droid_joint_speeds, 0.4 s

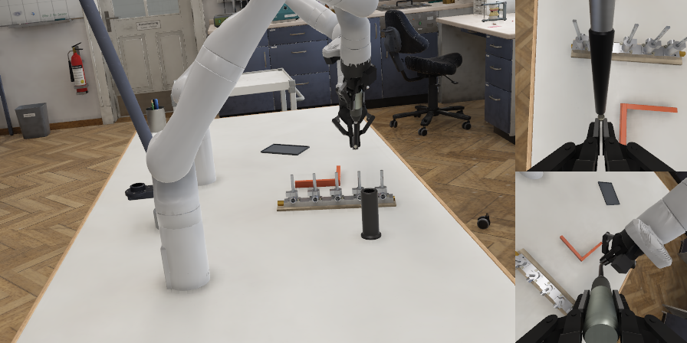R joints 4 35 -43 82 2 49 93, 514 62 273, 6 51 -86, 76 54 37, 32. L joints -25 48 -50 95 19 49 70, 527 180 123, -4 -35 -94, -99 10 1, 3. Camera 217 -1520 623, 1 95 -31, 99 -4 -10

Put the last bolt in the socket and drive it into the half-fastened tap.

[0.01, 0.01, 0.01, 0.00, 0.01, -0.01, -0.01, 0.74, 0.00, 0.00, 0.00, 0.00, 0.00, 0.00, 0.00, 1.00]
